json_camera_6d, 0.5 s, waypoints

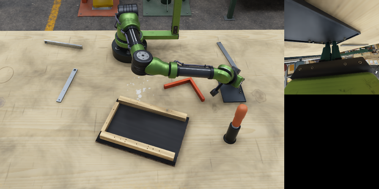R 412 -64 1307, 48 6 87, -73 -53 44, 9. Camera 983, 0 -64 -77
{"arm": {"position": [0.412, -0.064, 1.307], "rotation": [-0.488, 0.846, 0.214, -0.727, -0.530, 0.438], "gripper": 0.009}}

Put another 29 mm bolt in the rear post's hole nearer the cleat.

{"arm": {"position": [0.412, -0.062, 1.310], "rotation": [-0.489, 0.846, 0.213, -0.725, -0.530, 0.441], "gripper": 0.000}}
